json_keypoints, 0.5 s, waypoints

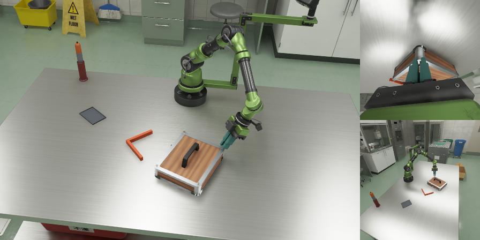R 411 179 73, 18 -42 -89, 89 45 -3, 8. Camera 1494 81 1092, -76 -7 -64, -11 99 3
{"arm": {"points": [389.8, 230.1, 179.3, 398.6, 173.1, 73.1, 423.8, 185.7, 72.2]}}

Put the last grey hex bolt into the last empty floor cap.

{"arm": {"points": [390.0, 230.0, 176.8, 393.7, 170.3, 70.8, 429.4, 188.2, 69.5]}}
